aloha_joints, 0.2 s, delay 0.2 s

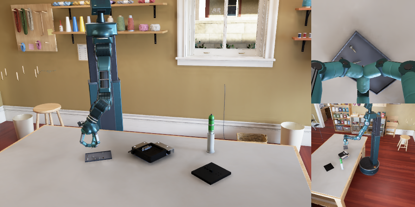R joints 10 25 82 -38 -92 -114, 519 -145 817, 0 -1 -100, -14 99 -1, 0, tips 0 -9 136, 7 4 136, -7 4 136. Torso joints 668. Base. Camera 2071 -161 1548, -92 24 -30, 26 97 -3
[0.166, 0.431, 1.427, -0.667, -1.598, -1.988, 0.00, 0.000, -0.009, 0.136, 0.007, 0.004, 0.136, -0.007, 0.004, 0.136, 0.668, 0.000, 0.000, 0.000]

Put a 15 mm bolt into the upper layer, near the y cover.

[-0.017, 0.436, 1.458, -0.570, -1.462, -2.243, 0.00, 0.000, -0.008, 0.136, 0.005, 0.003, 0.134, -0.006, 0.003, 0.135, 0.668, 0.000, 0.000, 0.000]
